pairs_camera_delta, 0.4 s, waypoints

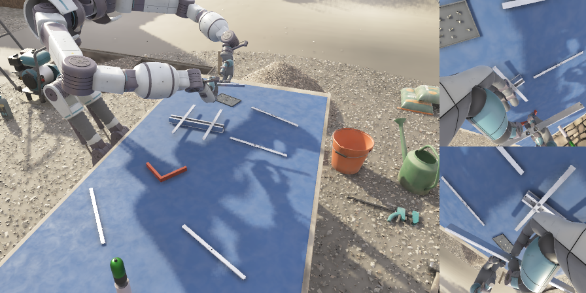R -20 -302 1644, 31 -56 77, 5 82 57, 1, tips 24 42 134, 27 71 136, 9 55 78. L 16 -363 1736, -31 56 -77, -5 -82 -57, 34, tips 21 -31 153, 33 -85 155, 9 -85 155. Base. Camera 968, 2 -81 -59

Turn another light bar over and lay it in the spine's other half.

R: position x=+0 y=+0 z=+0 grip=-1 thumb thumb_x=+1 thumb_y=+6 thumb_z=-2 index index_x=+1 index_y=-6 index_z=-2 middle middle_x=+0 middle_y=+0 middle_z=+0 | L: position x=-78 y=+43 z=-62 rotation rx=-0.5 ry=-1.8 rz=-2.8 grip=+1 thumb thumb_x=+0 thumb_y=-1 thumb_z=+0 index index_x=+0 index_y=+0 index_z=+0 middle middle_x=+0 middle_y=+0 middle_z=+0 | base forward=+0 left=+0 turn_left=+0.0
